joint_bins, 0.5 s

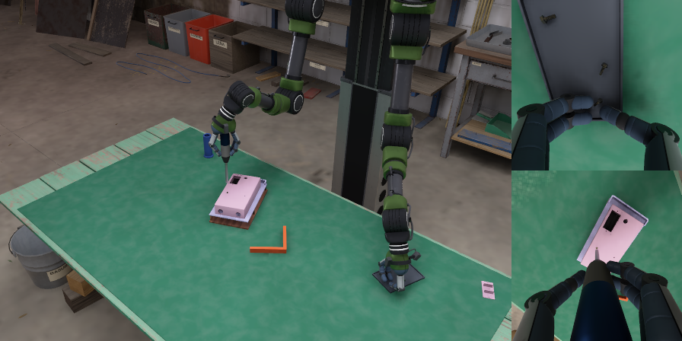R joints -7 10 112 -22 -87 -150, 553 -209 274, 0 0 -100, -87 49 0, 26, tips 0 -22 145, 12 21 146, -12 21 146. L joints 32 11 65 -17 -44 -144, 482 484 4, 0 -12 -99, 52 85 -10, 8, tips 0 12 129, 12 -13 131, -12 -12 131. Torso joints 734. Base. Camera 1633 961 1231, -61 -57 -55, -68 73 -1

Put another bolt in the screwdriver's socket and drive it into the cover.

128 128 129 128 128 128 22 128 128 128 128 128 128 128 128 128 128 127 132 129 126 127 0 128 117 124 128 134 128 128 134 128 128 128 128 128
